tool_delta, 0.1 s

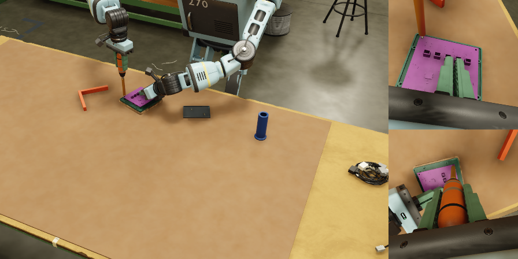R -282 977 1582, 0 100 0, -76 0 66, 31. L -204 1112 1589, -63 55 54, 65 0 76, 4. Base. Camera 1161, 1 64 77, 100 -2 0

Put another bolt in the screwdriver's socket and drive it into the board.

R501500500500500500469 L500500500500500500510
